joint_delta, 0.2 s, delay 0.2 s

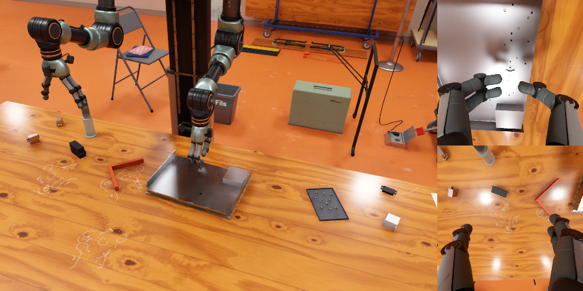R joints 6 0 109 0 -114 -90, 432 -238 273, 0 0 -100, 0 100 0, 126, tips 0 -75 146, 12 74 147, -12 74 147. L joints -14 -4 90 -4 -75 -4, 333 218 66, 3 1 -100, -100 8 -3, 24, tips 0 21 130, 12 -20 131, -12 -20 131. Torso joints 932. Base. Camera 1276 589 827, -78 -25 -57, -32 95 2

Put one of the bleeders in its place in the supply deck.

R467589494622515544477t500515499i500485499m500485499 L481503552492502422500t500500500i500500500m500500500 B500500500
